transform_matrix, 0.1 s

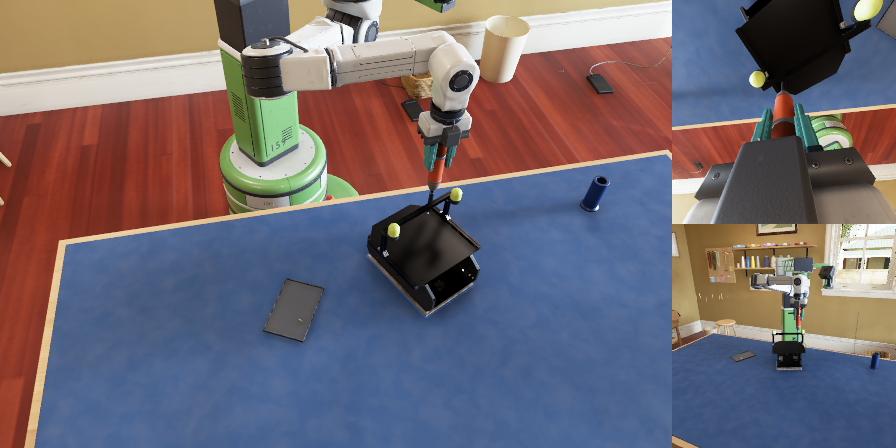R 710 -100 1031, 0 0 -100, -45 -89 0, 30. Base. Camera 1205 -844 1819, -49 44 -75, 67 74 0
matrix: 0.892 -0.453 0.005 0.710 -0.453 -0.892 0.001 -0.100 0.003 -0.003 -1.000 1.031; gripper: 0.030
base: 0.000 0.000 0.000

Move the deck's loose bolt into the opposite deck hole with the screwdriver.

matrix: 0.892 -0.453 0.001 0.703 -0.453 -0.892 0.004 -0.099 -0.001 -0.004 -1.000 1.028; gripper: 0.000
